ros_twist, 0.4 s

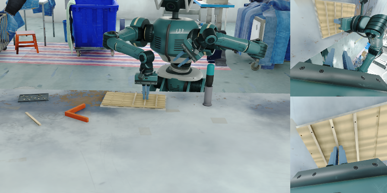R 493 19 32, 0 1 -100, 32 -95 -1, 5. L 393 147 208, 1 -71 -70, 0 -70 71, 26. Base. Camera 2154 696 705, -87 -36 -35, -39 92 3

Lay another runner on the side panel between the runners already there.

right_twist: {linear: {x: 0.000, y: 0.000, z: 0.000}, angular: {x: 0.00, y: -0.01, z: 0.00}}
right_gripper: {position: 0.019}
left_twist: {linear: {x: 0.000, y: 0.000, z: 0.000}, angular: {x: 0.00, y: 0.00, z: 0.00}}
left_gripper: {position: 0.026}
cmd_vel: {linear: {x: 0.000, y: 0.000}, angular: {z: 0.000}}
